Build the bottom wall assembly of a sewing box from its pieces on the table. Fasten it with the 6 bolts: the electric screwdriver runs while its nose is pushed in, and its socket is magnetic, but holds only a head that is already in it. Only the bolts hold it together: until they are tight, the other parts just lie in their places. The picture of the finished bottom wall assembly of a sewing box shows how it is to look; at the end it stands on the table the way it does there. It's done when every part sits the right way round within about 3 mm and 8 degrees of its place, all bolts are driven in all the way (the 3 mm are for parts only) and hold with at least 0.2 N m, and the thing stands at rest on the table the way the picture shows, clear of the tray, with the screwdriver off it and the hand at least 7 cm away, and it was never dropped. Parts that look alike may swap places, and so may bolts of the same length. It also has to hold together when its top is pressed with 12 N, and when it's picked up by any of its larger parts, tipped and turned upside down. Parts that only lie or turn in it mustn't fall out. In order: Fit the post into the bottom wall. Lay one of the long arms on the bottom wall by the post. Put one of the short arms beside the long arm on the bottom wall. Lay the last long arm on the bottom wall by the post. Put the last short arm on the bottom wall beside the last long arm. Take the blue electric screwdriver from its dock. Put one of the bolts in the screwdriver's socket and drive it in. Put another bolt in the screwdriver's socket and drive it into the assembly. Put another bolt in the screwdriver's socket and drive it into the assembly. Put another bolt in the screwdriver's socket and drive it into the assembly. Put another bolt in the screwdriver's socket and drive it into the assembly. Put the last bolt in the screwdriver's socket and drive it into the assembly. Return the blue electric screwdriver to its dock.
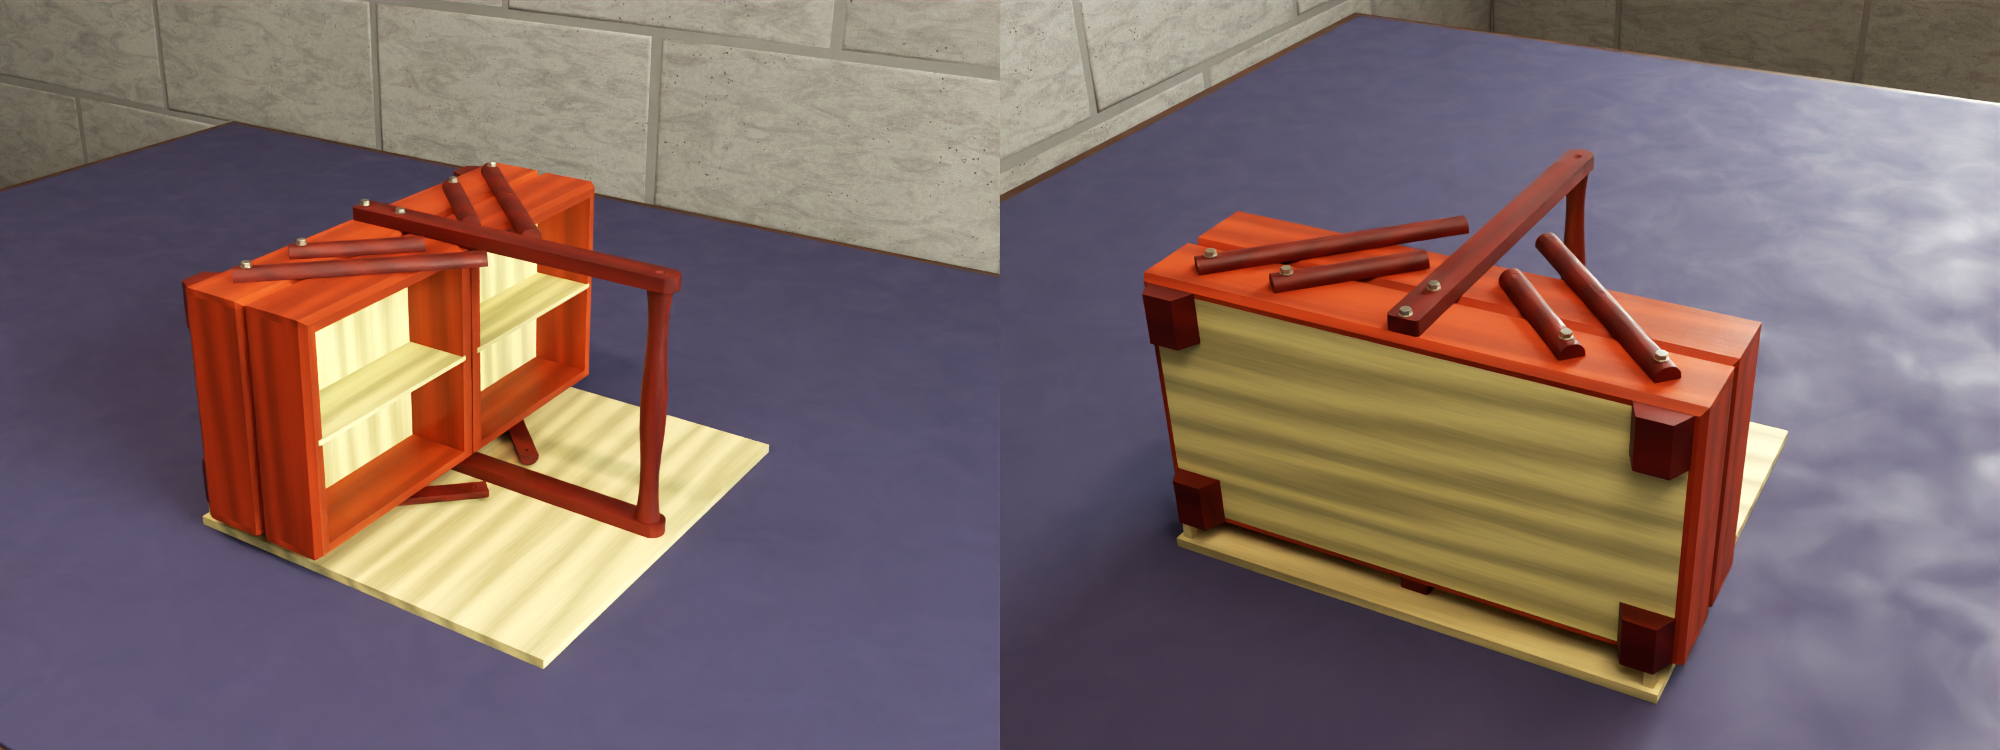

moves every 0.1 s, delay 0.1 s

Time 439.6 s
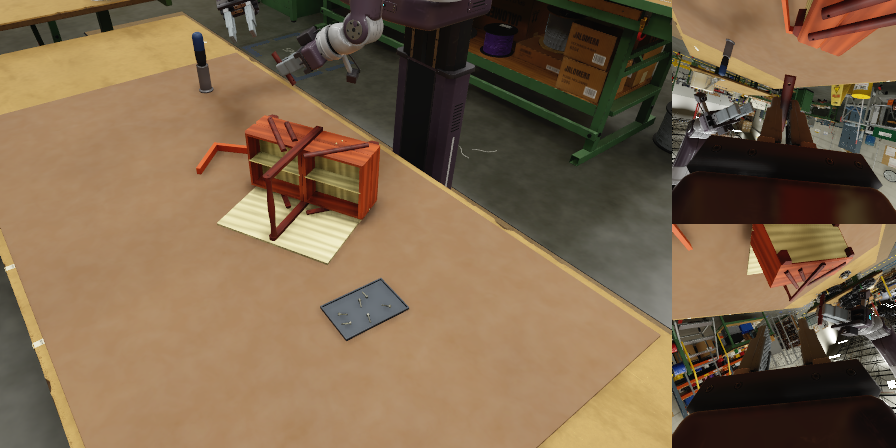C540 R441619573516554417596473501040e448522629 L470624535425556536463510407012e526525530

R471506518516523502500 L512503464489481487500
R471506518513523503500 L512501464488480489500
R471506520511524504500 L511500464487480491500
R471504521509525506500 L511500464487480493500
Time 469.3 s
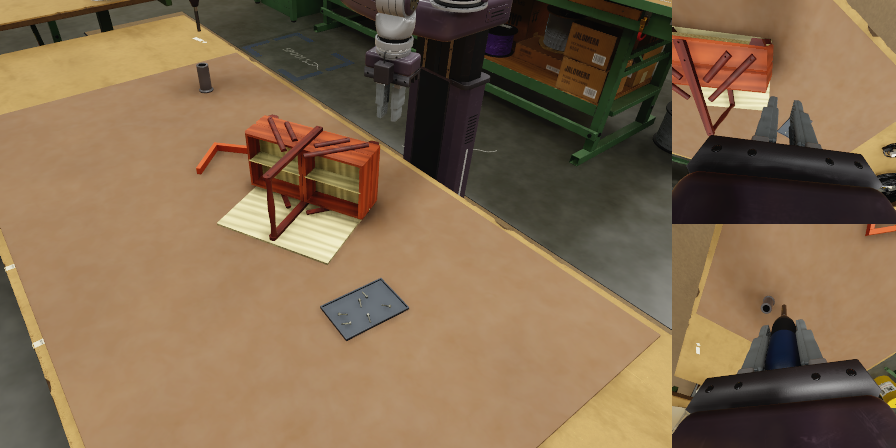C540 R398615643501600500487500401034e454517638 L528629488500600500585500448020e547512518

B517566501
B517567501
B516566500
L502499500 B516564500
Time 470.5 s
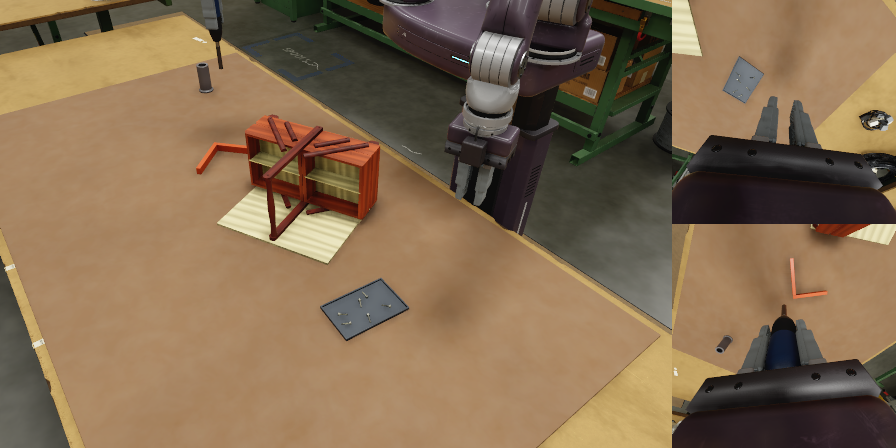C540 R425614578500600500487500401034e481517574 L555629422500600500585500448020e574512454

hold
hold
hold
hold
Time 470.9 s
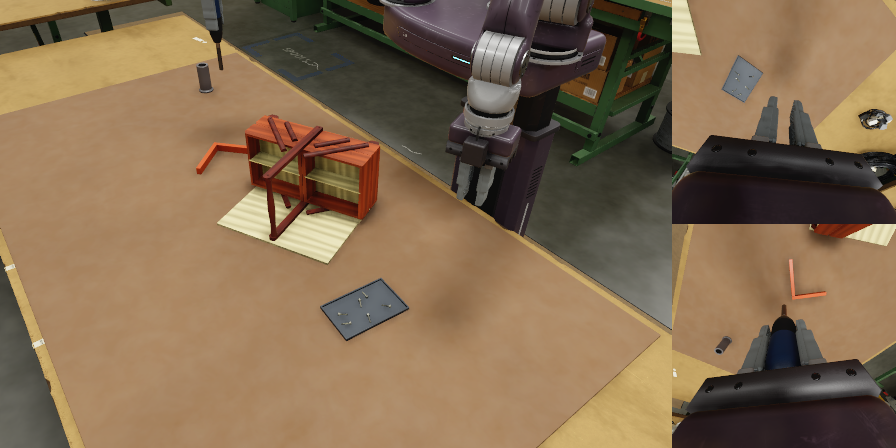C540 R425615578501600499487499401034e481517573 L555629423500600500585500448020e575512453

hold
hold
hold
hold
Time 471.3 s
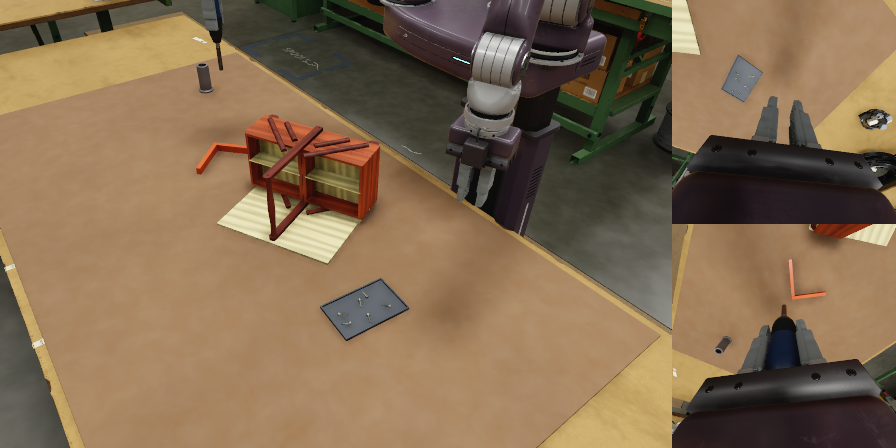C540 R425615577501600500487500401034e481517573 L555629422500600500585500448020e575512453

hold
hold
hold
hold
hold
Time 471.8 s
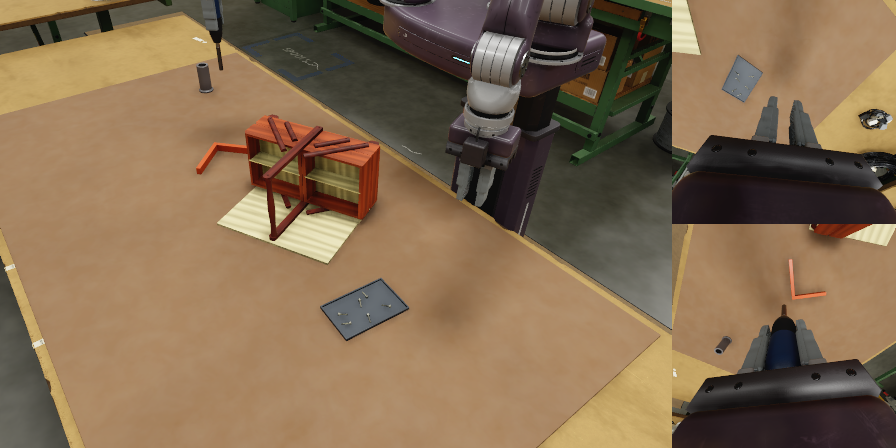C540 R425615578501600500487500401034e481517573 L555629422500600500585500448020e574512453

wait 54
R504498498 L500502500500499500500
R509498494500498500500 L496507500500497500500
R518497485500496500500 L490515500500495500489
R527497475500494500500 L482525500500491500500
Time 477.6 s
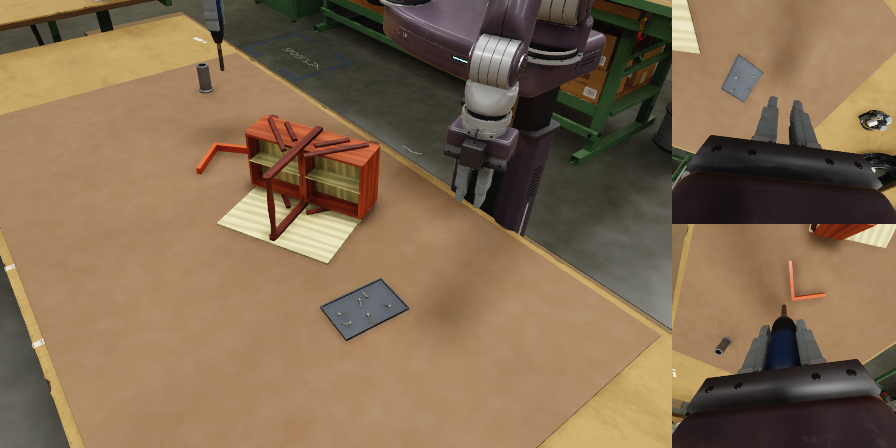C540 R427615576500600500489500401034e483514571 L554631422500600500587500451020e572515451

R535497469500492500500 L475533500500488501500
R540497466500490500500 L471537500500486501500
R543497465500489500500 L469539501500485501500
R543497464499488499500 L468539501499484501500
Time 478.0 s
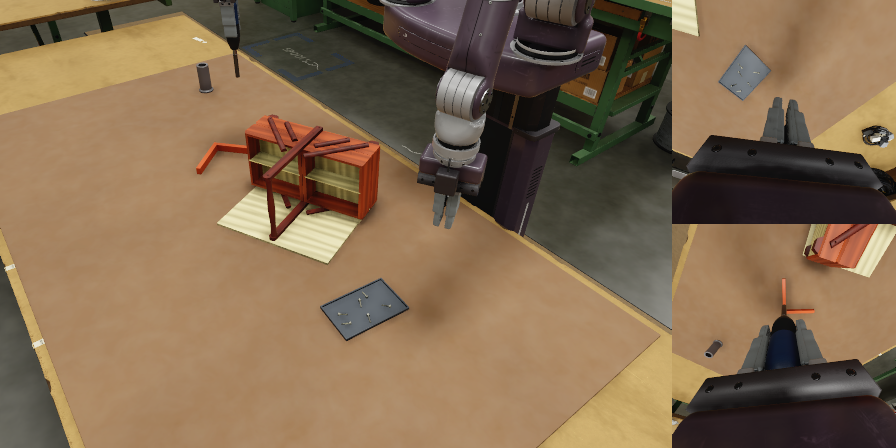C540 R442614563499600500502500400034e493507564 L542646422501600500594499467008e560528446

R541498466499487499500 L468539501499483501500
R538498469500487499500 L468539503500483501500
R532498475500489499500 L468539503500483501500
R523499483499492499500 L468539501499483501500
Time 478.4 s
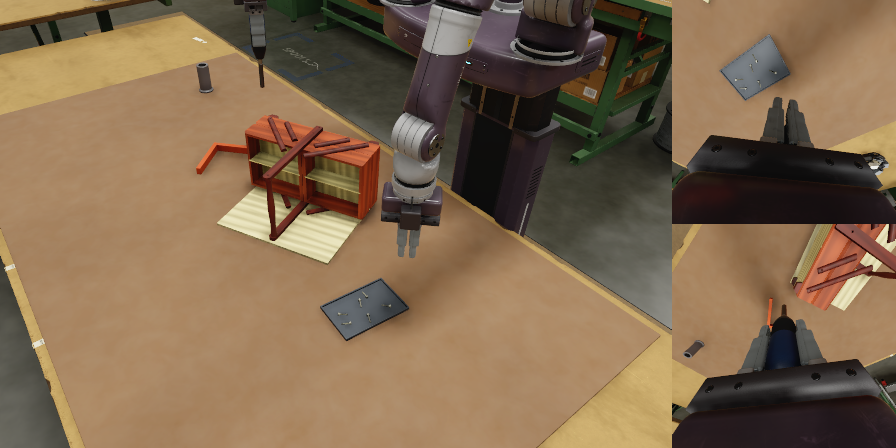C540 R458614549500600501520501402034e502502558 L528663423501600501600499492008e548545444

R513499490499495499500 L469540500499483501500
R506499497 L471541501499484502500
L479538501499488502500
L490530501499494501500
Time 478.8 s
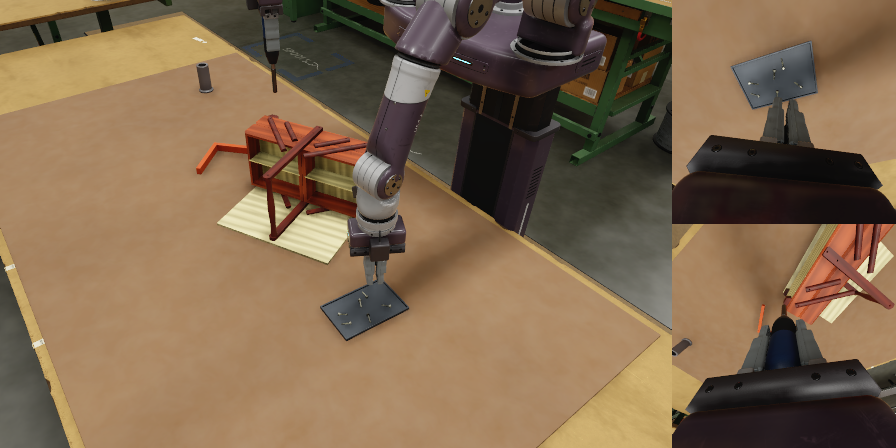C540 R463614545500600500526500403034e503501557 L516679423501600500599499513008e542560444

L498519500500498501500
R502498500
hold
hold
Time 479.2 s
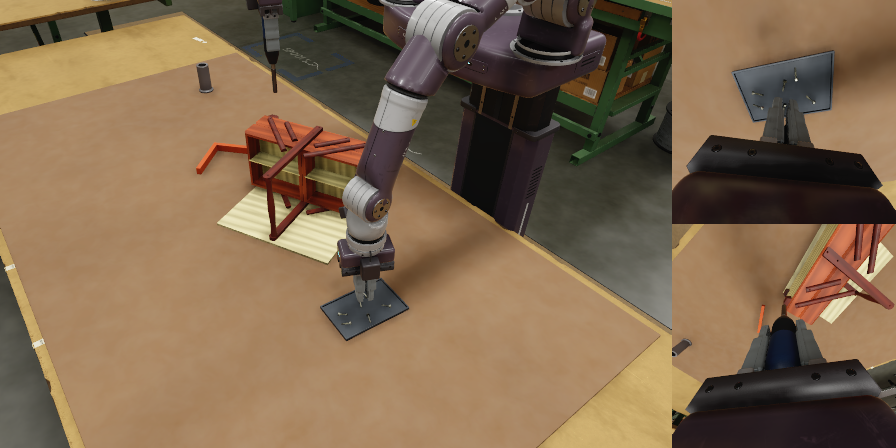C540 R463614545501600500526500403034e503501557 L514688423501600500598499519008e540570445

hold
hold
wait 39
L500502501
L499507502
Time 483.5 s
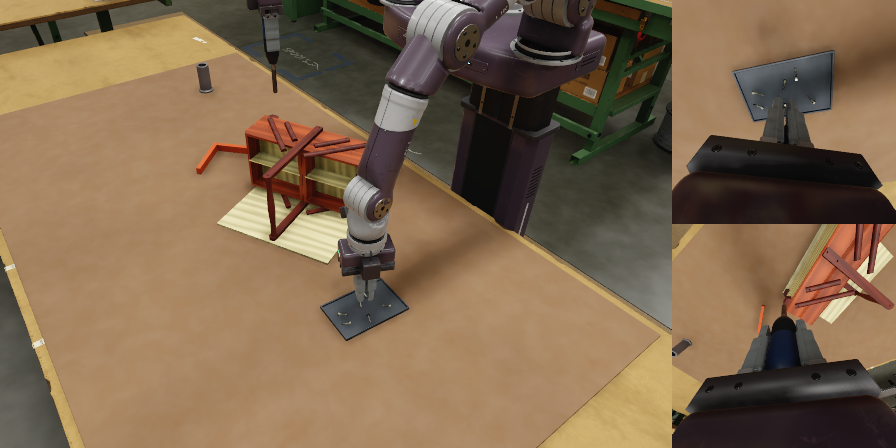C540 R463615545501600500526500403034e503501557 L514688423500600500598500519008e540570445

L498511503500501500500
L497513503
L498513503499501501500
L500512502
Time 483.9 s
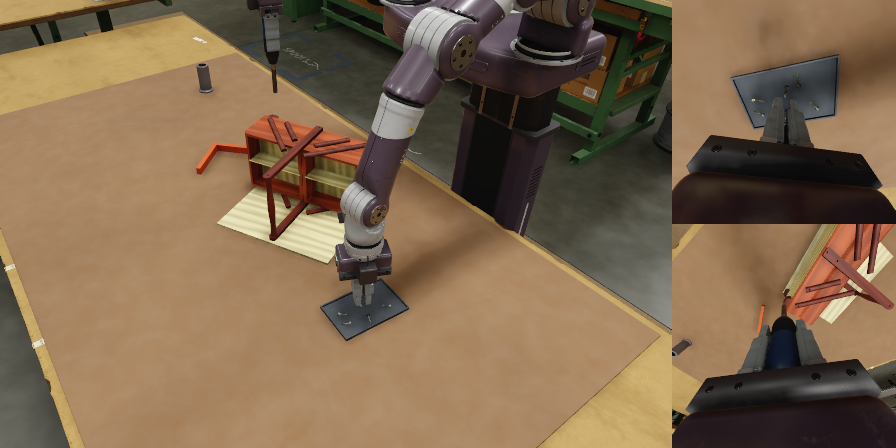C540 R463615545501600500526500403034e503501557 L512692424501600500598499518008e540574445

L501509501
L500506500
L500504501
hold
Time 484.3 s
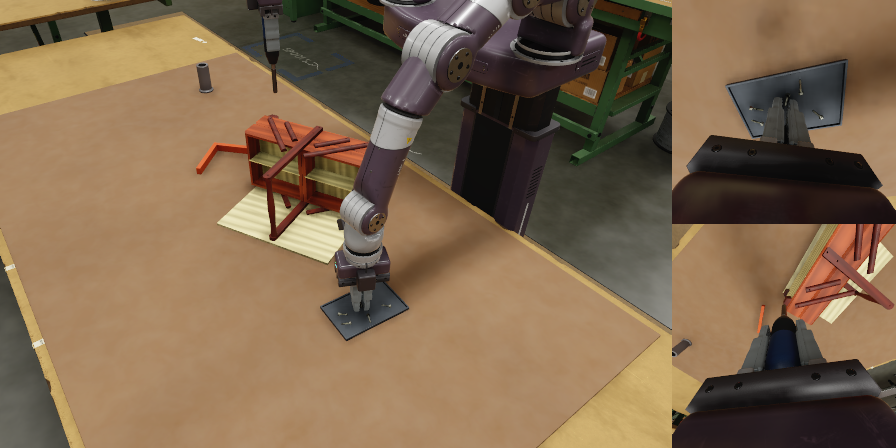C540 R463615545501600500526500403034e503501557 L512697424500600499598500517008e540579446

hold
hold
hold
hold
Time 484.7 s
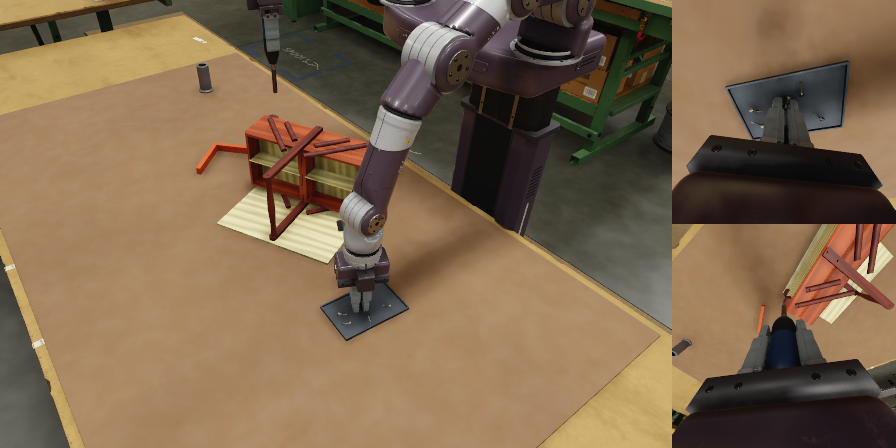C540 R463615545501600500526500403034e503501557 L512697424500600499598500517008e540579446

L501499500500500500503
L501499500500500500503
L501499501500500500496
L502500502
L502500503
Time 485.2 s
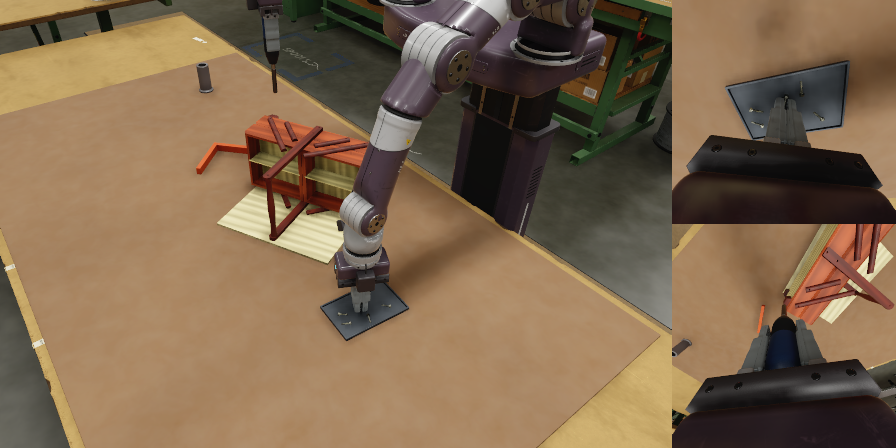C540 R463615545501600500526500403034e503501557 L512697424500600499598500517004e540579446

hold
hold
hold
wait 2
L501499501500500500495
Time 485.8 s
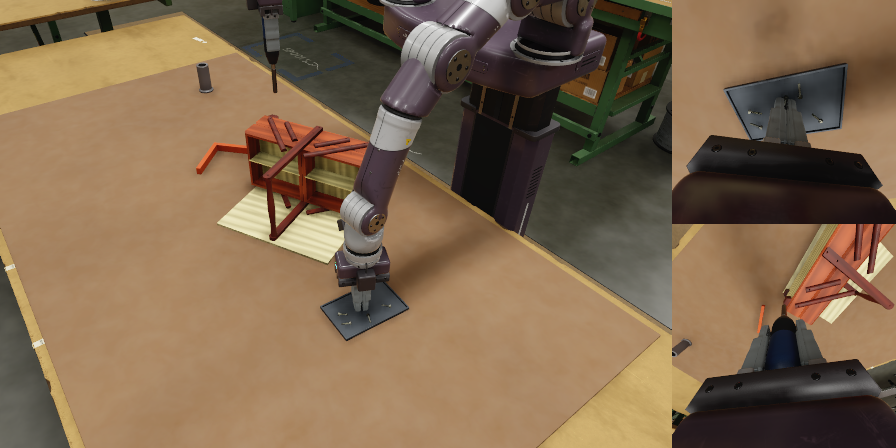C540 R463615545501600500526500403034e503501557 L512697425500600499598500517004e539579446

hold
hold
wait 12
R501498500
R502499495499498502500
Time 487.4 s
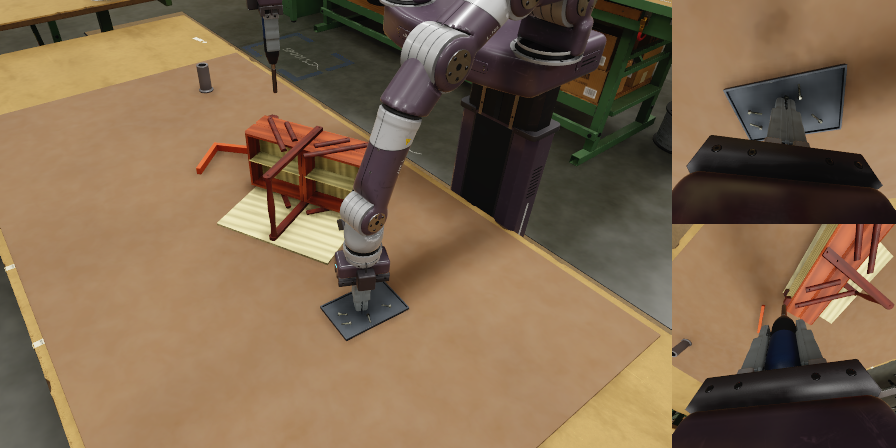C540 R463615545501600500526500403034e503501557 L512697425500600499598500517002e539579446

R504500488499496505500
R506502475497491509500
R507504462495487513500
R509505454493485515500
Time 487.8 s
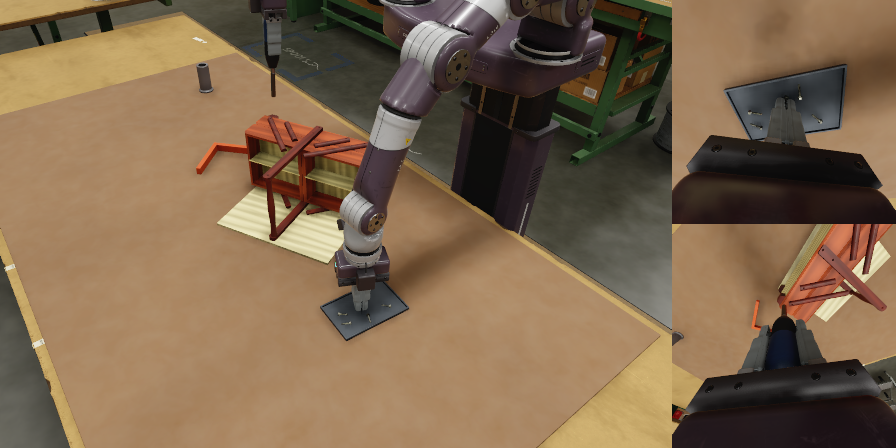C540 R464616538491600497535500406034e507501552 L512697425500600499598500517002e539579446

R510505451492483516500
R511504450491483516500
R512503448489483516500 L501498500
R515501445488484515500 L501491500
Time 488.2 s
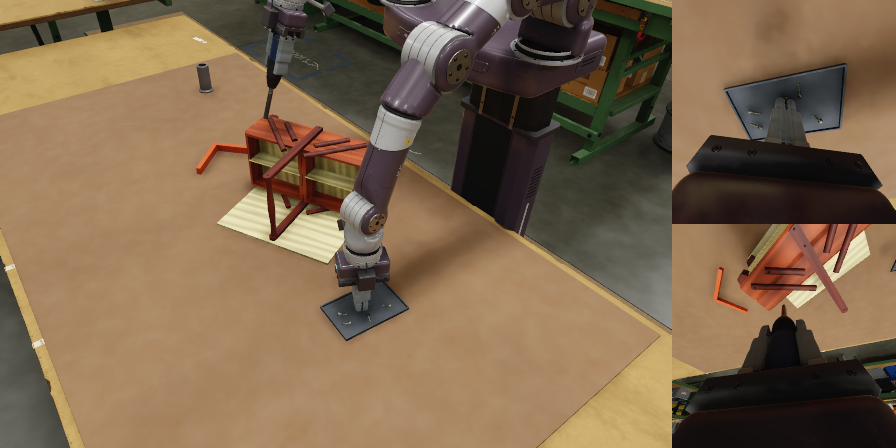C540 R467619520473595483554500416034e510502547 L512697425500600499598500517002e539579446

R518501445487485514500 L501481499
R521501449486485513500e502513474 L503467496501501500500
R524501453486485512500 L506457492501502500500
R527501456486485512500 L508453486500503500500
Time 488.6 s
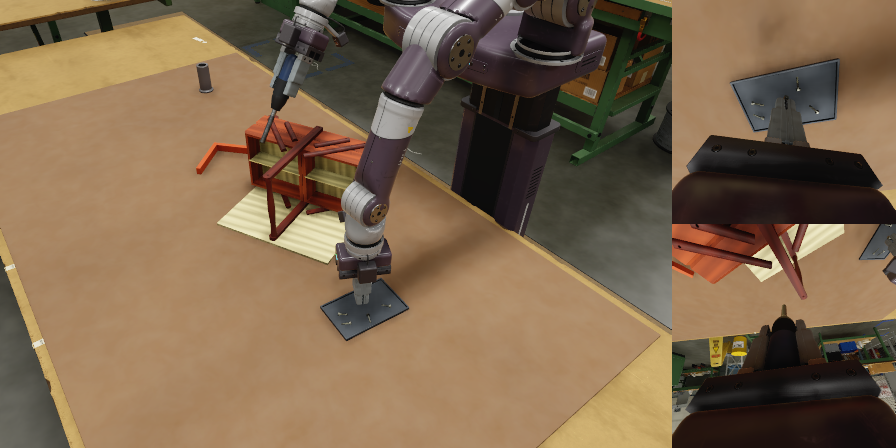C540 R473620497460582460571500429034e512507537 L513690424500600499599501517002e540571446

R530503459486485511500 L510454482500505499500
R534502461486485509500 L510453478500506499500
R536501463485485508500 L511453477500505499500
R539501465485485508500 L511453476500505499500
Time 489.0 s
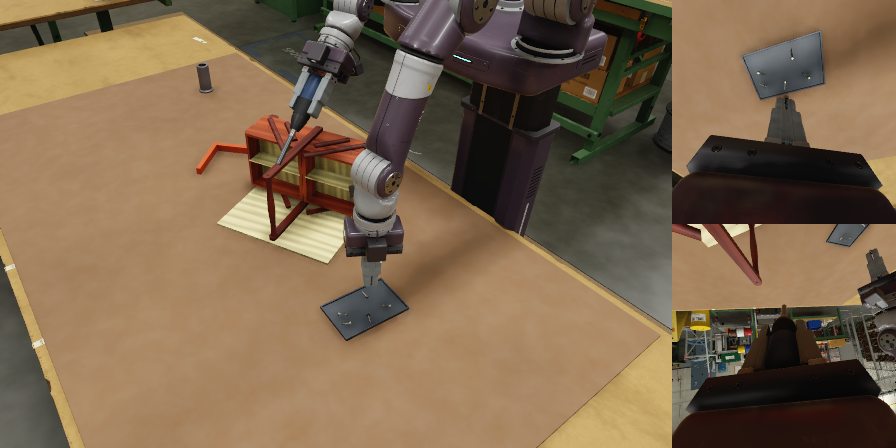C540 R488622477460563434585500448034e517518523 L517668415499600499600501509002e546550442

R542502466485485507500 L511454475500506499500
R543501467485485506500 L510454476500506499500
R543499469484486506500 L510454478500506499500
R543499469484487505500 L510454478500506500500
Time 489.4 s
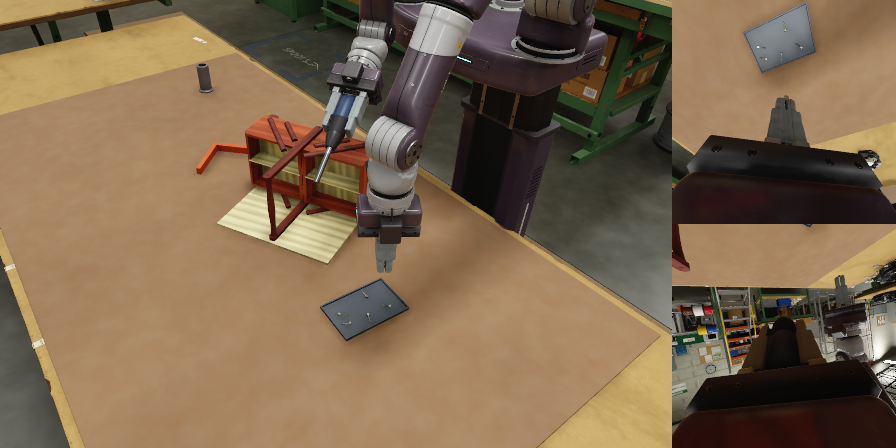C540 R505623462470543415594500467034e524531513 L521648405499600499600501501002e553537440

R543500469484487504500 L511455479500506500500
R541500470485487503500 L510462489500505499500
R537501474486489502500e516530482 L508471501500504499500
R528500482489492502500 L504481516
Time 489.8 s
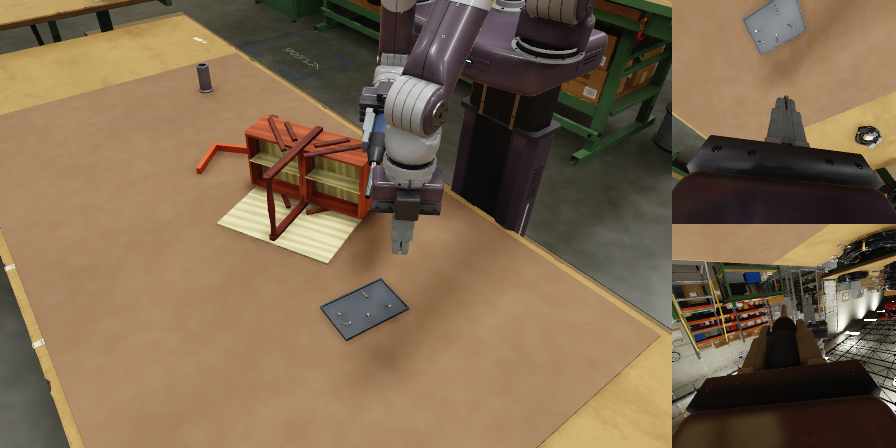C540 R521623450483524404598500483034e531541507 L525633398499600499600501493002e558529440

R518499489493495501500 L502490527
R509499496 L501495527
R503499500498499500500 L502497520
L501498510
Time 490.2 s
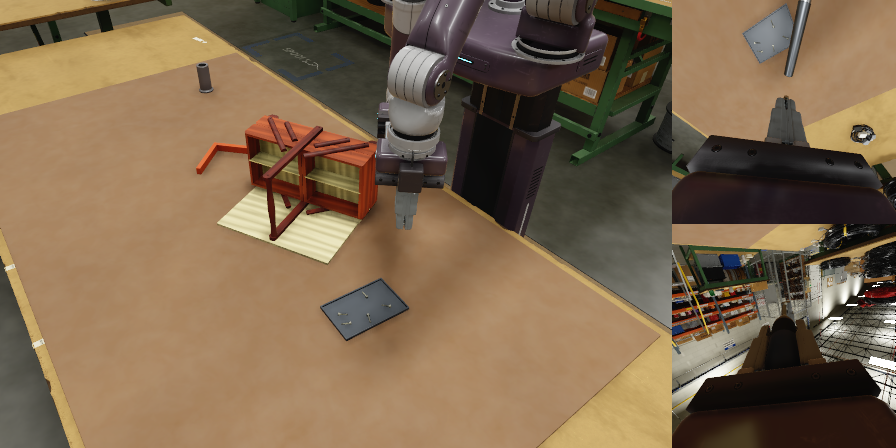C540 R529624444491513401600500491034e535548503 L526628407499600498600500491002e559521447

L501499504
hold
hold
hold
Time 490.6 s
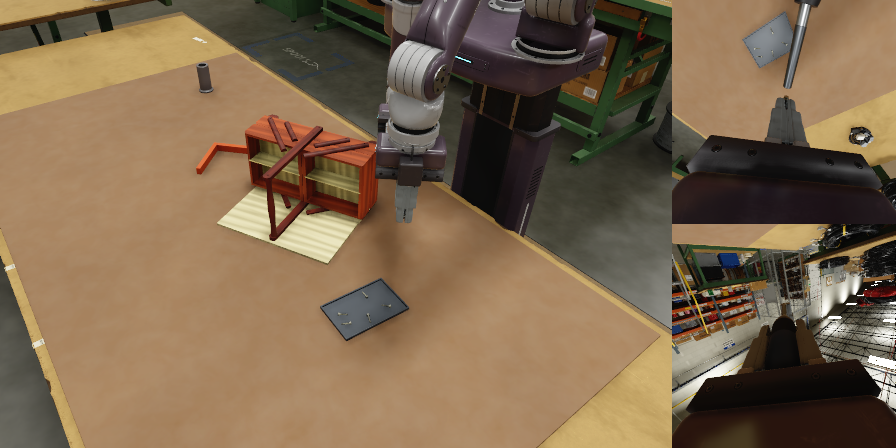C540 R529624444491513401600500491034e535548503 L527628409500600499600500491002e559521447

R500498502
hold
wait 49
L499499504500501499500
L499500508501501499500
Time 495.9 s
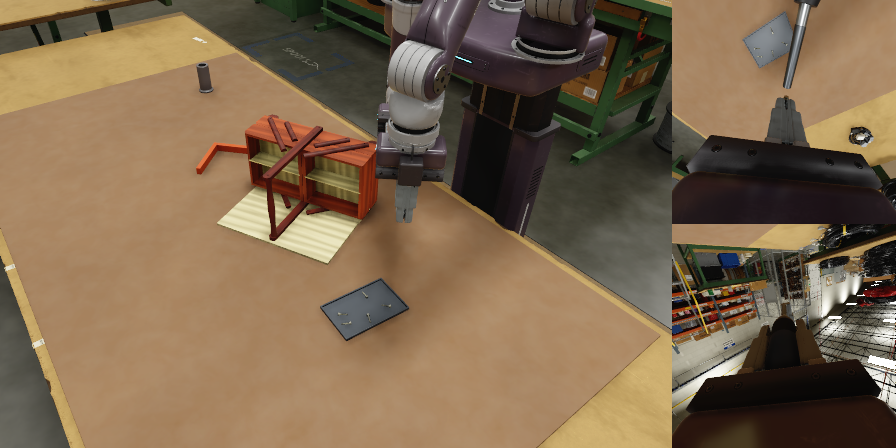C540 R529624444491513401600500491034e535548503 L527628409500600499600500491002e559521447

L499501509
L500500509
L501499508
L501498508
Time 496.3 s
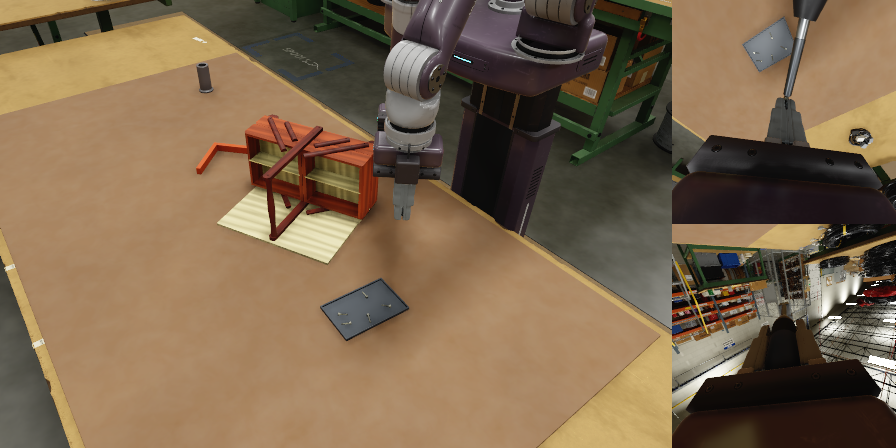C540 R529624444491513401600500491034e535548503 L526628411500600500600500490002e559521448

L501499507501500500500
L501499507
hold
L501498505
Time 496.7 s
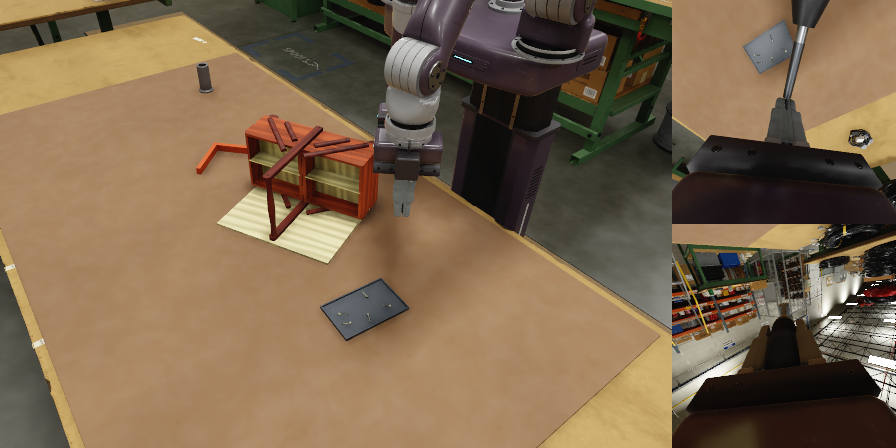C540 R529624444491512401600500491034e535548503 L526628413500600499600500490002e559520449

hold
hold
L502500503
L503500501
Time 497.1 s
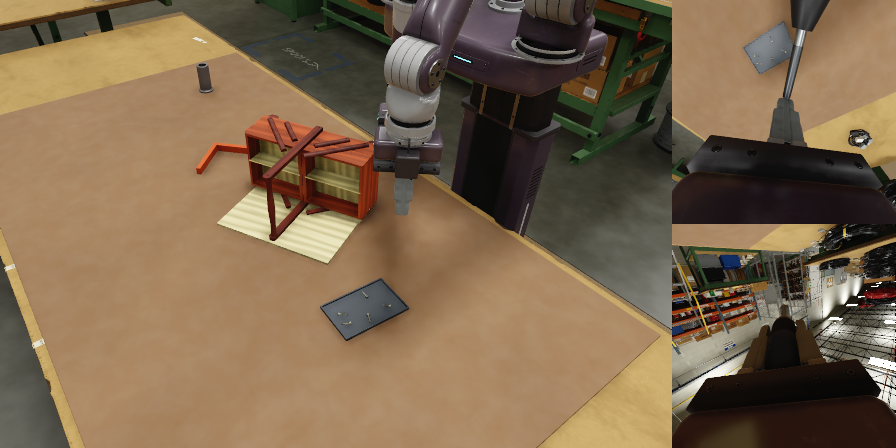C540 R529624444491514401600500491034e535548503 L526628413500600500600500490000e559520449

R500498502500500500500 L500499502500500500500
R500498502
hold
R500499501499500500500
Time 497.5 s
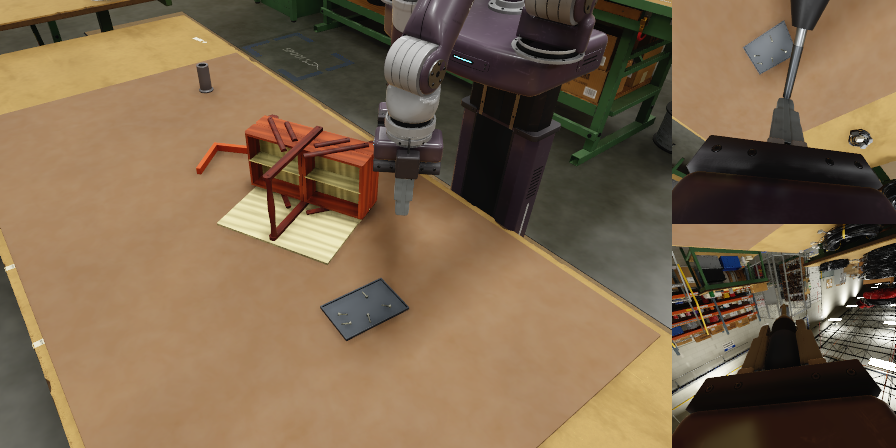C540 R529624444491514401600500491034e535548503 L526628413500600499600500490000e559520449

hold
hold
hold
hold
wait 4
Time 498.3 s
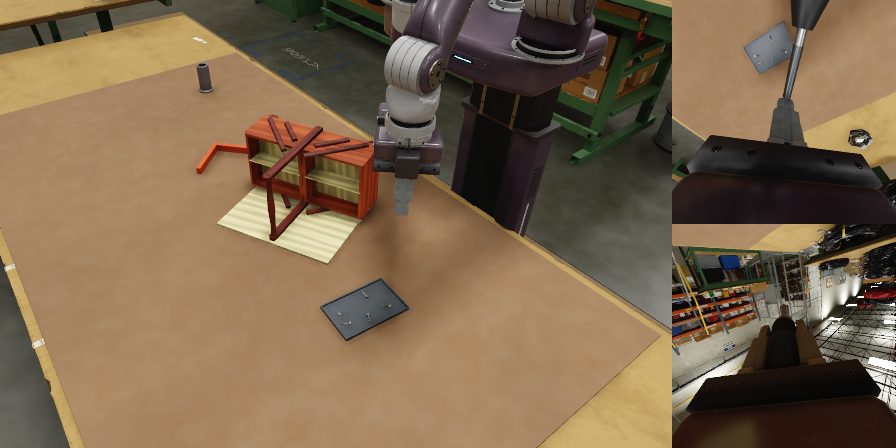C540 R529624444491514401600500491034e535548503 L526628413500600500600500490000e559520449

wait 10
L500498502500500500514
hold
hold
L501499501
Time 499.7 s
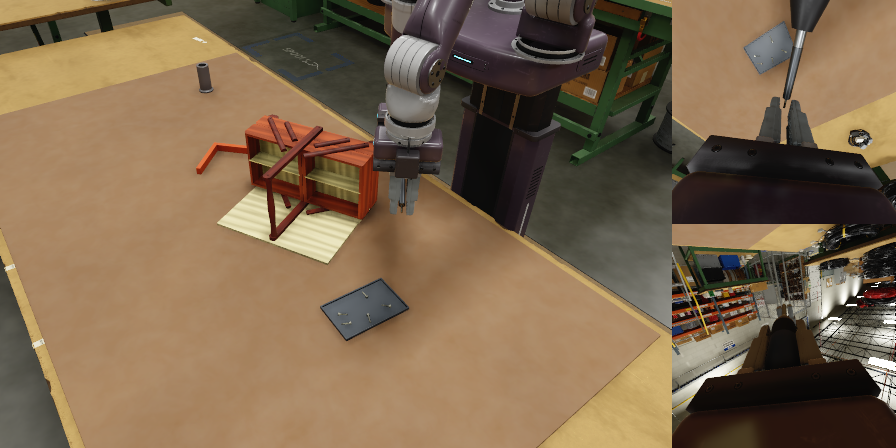C540 R529624444491514401600500491034e535548503 L526627414500600500600500490014e559520449

hold
hold
hold
hold
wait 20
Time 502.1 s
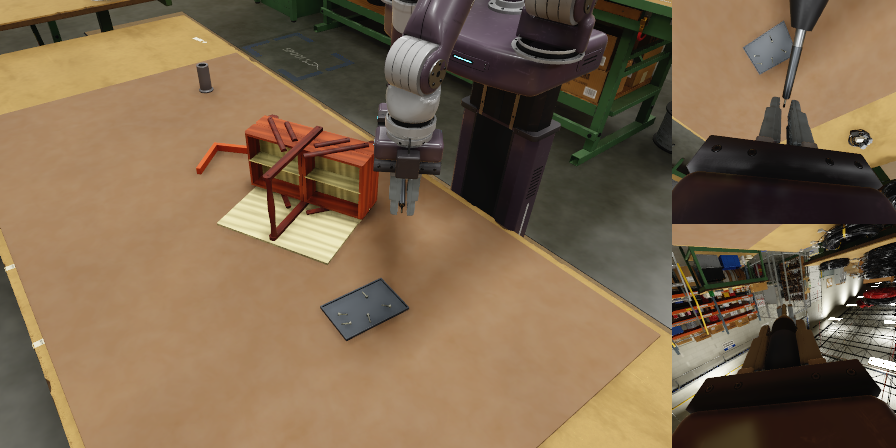C540 R529624444491514401600500491034e535548503 L526628413500600500600500490014e559520449

hold
hold
hold
hold
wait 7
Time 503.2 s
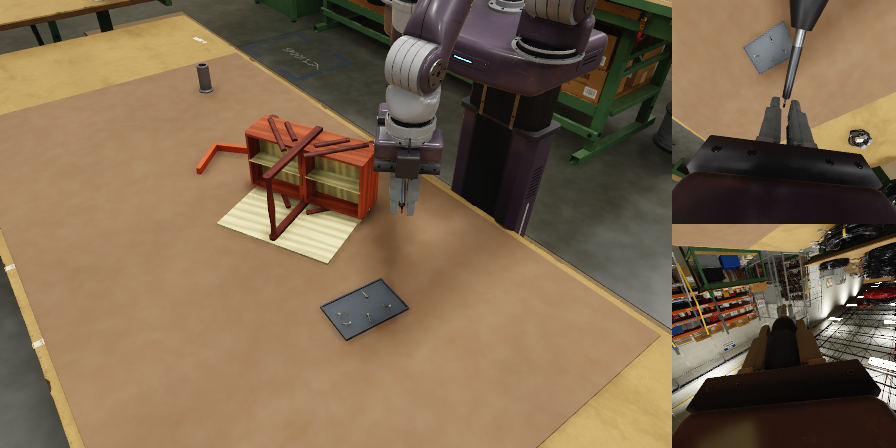C540 R529624444491514401600500491034e535548503 L526628413500600500600500490014e559520449

hold
hold
hold
hold
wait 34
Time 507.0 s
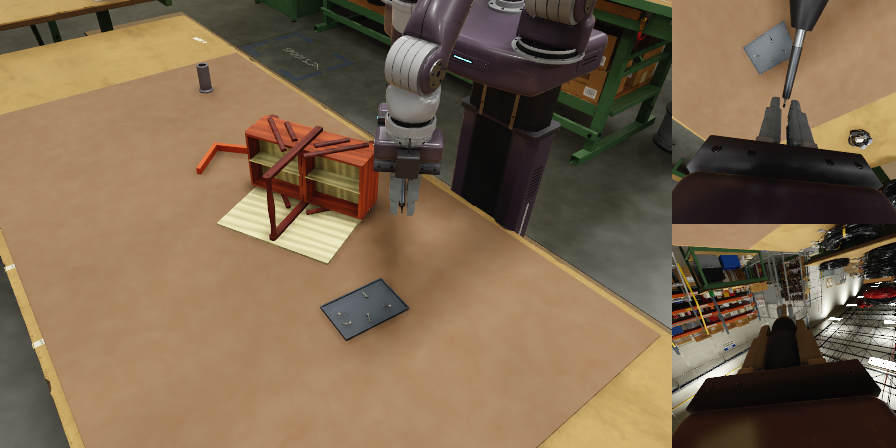C540 R529624444491514401600500491034e535548503 L526628413500600500600500490014e559520449

hold
hold
hold
hold
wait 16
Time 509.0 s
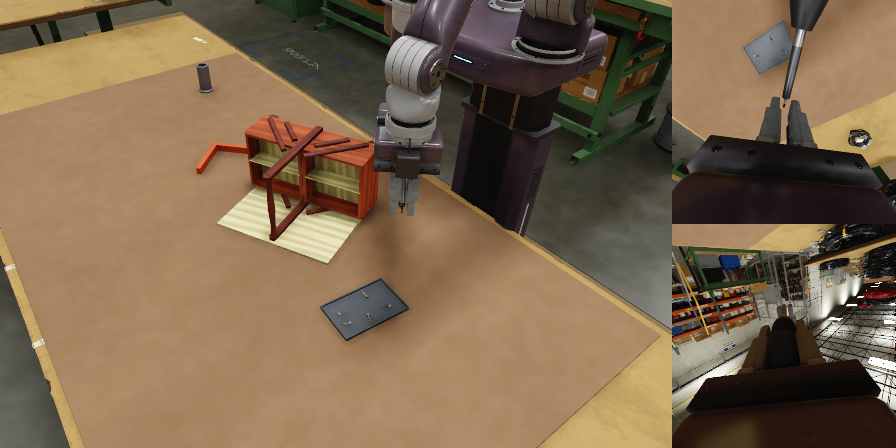C540 R529624444491514401600500491034e535548503 L526628413500600500600500490014e559520449

hold
hold
hold
hold
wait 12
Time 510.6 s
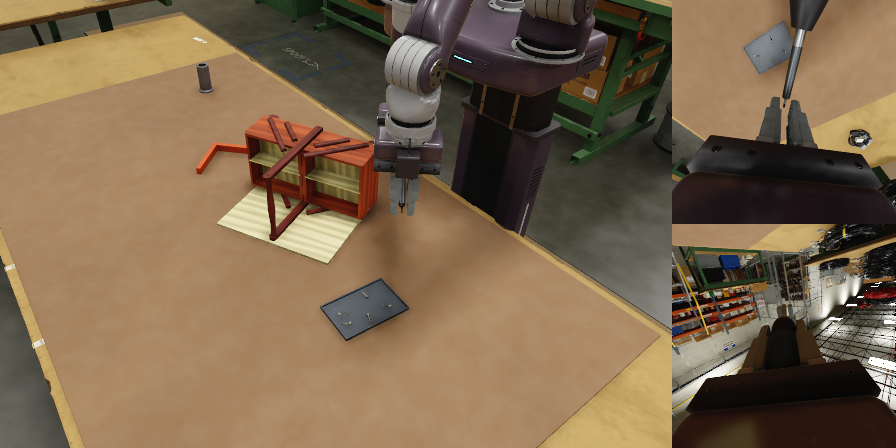C540 R529624444491514401600500491034e535548503 L526628413500600500600500490014e559520449

hold
hold
hold
hold
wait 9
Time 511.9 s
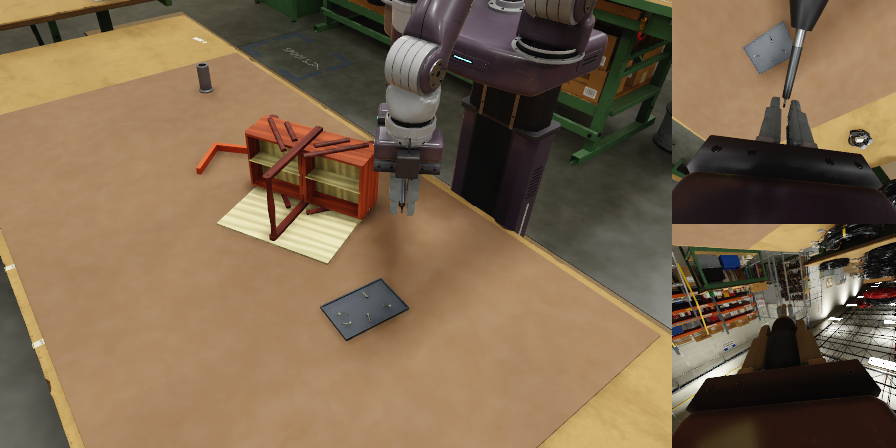C540 R529624444491514401600500491034e535548503 L526628413500600500600500490014e559520449

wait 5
L500499501
L499498496
L499497489
L499496480
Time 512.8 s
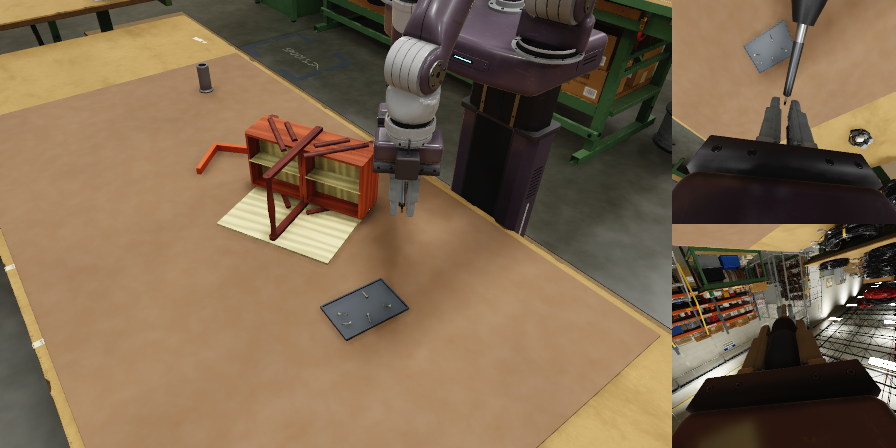C540 R529624444491514401600500491034e535548503 L526627411500600500600500490014e559521448

R500498502 L499497475500501500500
R495498505502501500500 L498502479500505500500
R488498510504503500500 L498510488499511500495
R477497519508506499500 L497520501499521500500
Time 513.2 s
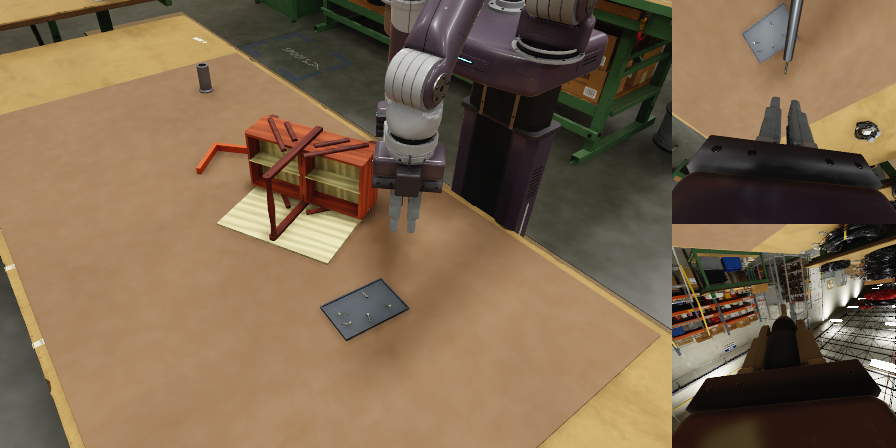C540 R527624446489517402599500489034e533546504 L525629402500600500598500482008e558525443

R467496526512509498500 L497529513499529500500
R460495530515512497500 L497533519499532500500
R456495532516513496500 L499535520500533500500
R455495533516514495500 L500534518500533501500
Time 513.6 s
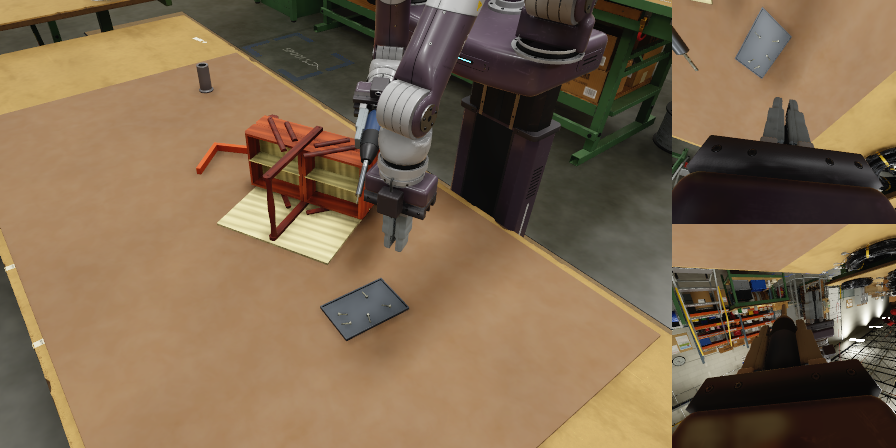C540 R513623456478535409597500476034e527536509 L524641407501600500584499446008e555531442

R455495533516514494500 L500533518500532501500
R455493534516514494500 L499532519500532500500
R456493535516515493500 L499533520499533500500
R459494537515515492500 L499534520499533501500
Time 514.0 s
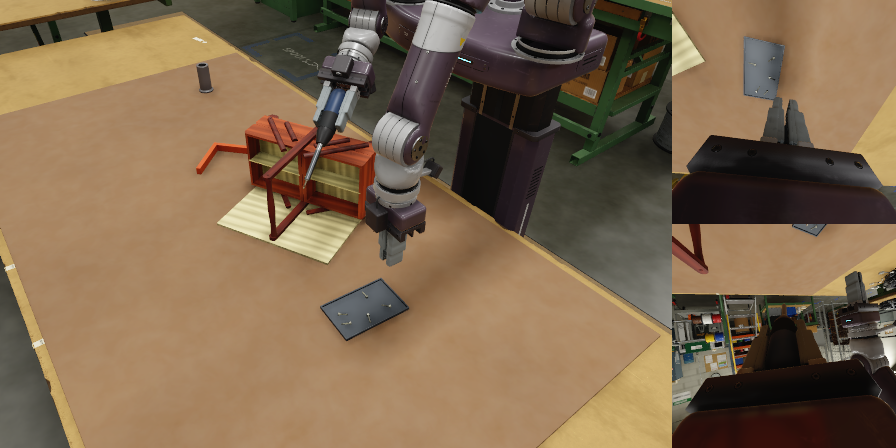C540 R494622470466558426590499457034e519521519 L523656414501600500549500413008e551539442

R463495539515515492500 L500534519500533501500
R467494542515515491500 L500534518500533500500
R470493545515515489500 L500535518500533500500
R473492547514515488500 L500535517500530501500
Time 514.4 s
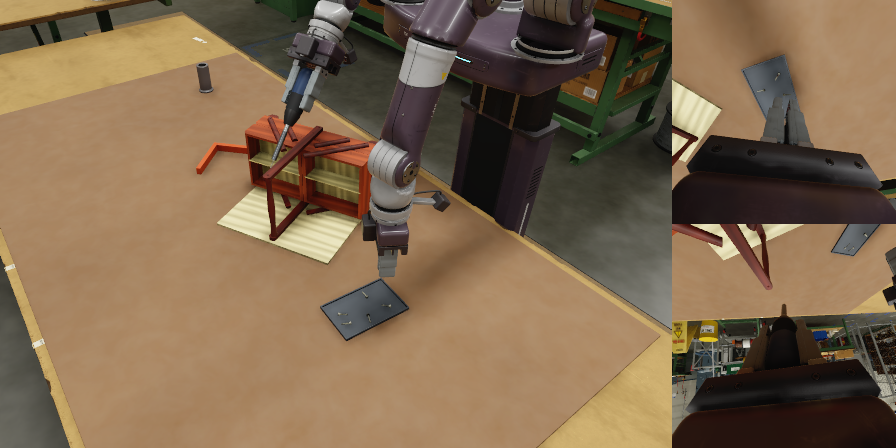C540 R477620489463580453578499437034e513508534 L523673423501600501495501400008e545553443

R477493546513514488500 L500533515500526501500
R484494536510511491500 L500523509499516501500
R491495525507508494500 L500512503
R494496519505506495500 L501507501500501500500
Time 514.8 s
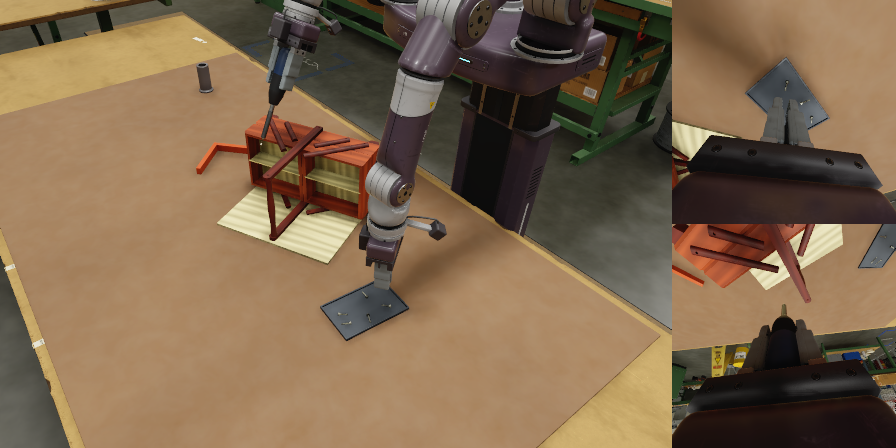C540 R470618503469590470567499426034e511503540 L522683427500600500470500405008e543561444

R495497518504505495500 L501506500
R494496518504505495500e487492499 L501507500
R493496518505506495500 L500506500
R493495518505506496500
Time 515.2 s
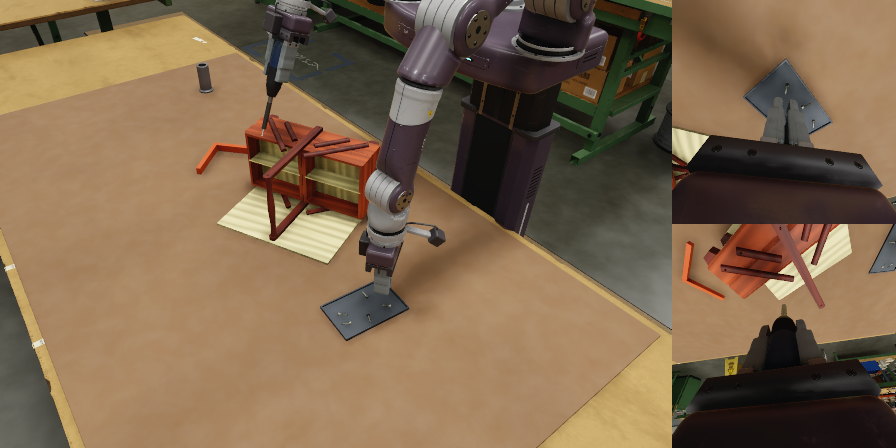C540 R468617511473594479561499421034e508501542 L523687426501600501470501405008e543565444

R498498515503504496500e495499504
R500497512502503495500
R499496512501504495500 L501499501
R498496514502504496500
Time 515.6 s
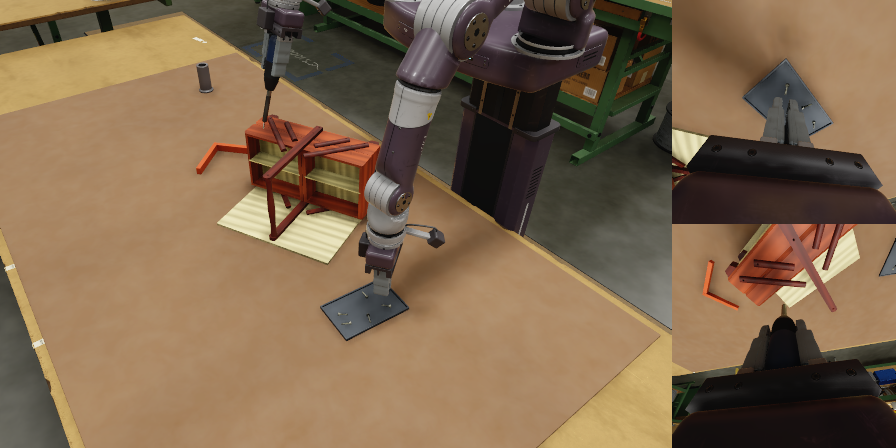C540 R466616516479597485556499417034e505499543 L523687426500600500470501405008e543565444

R497498514503504496500
R497498514503504496500
R496496521504507494500
R492493536506512489500
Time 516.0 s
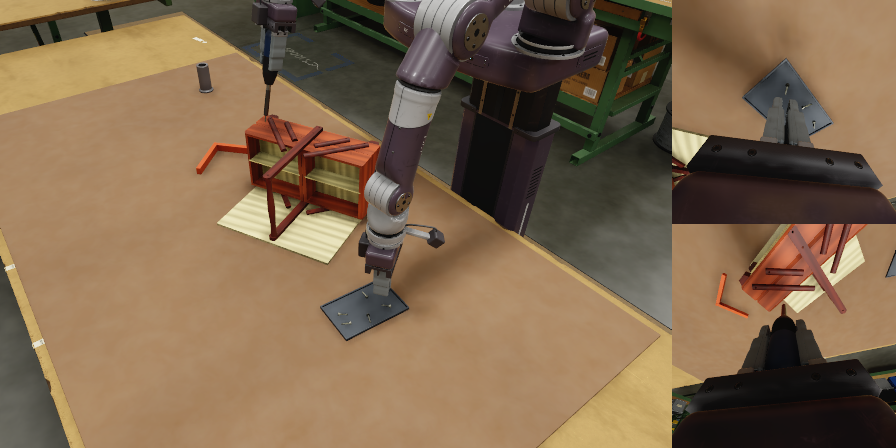C540 R465616522485598490550499413034e504499545 L522687426501600500470501405008e543566444

R490495540507513487500
R492504530505510490500
R496511516503506494500
R499513506
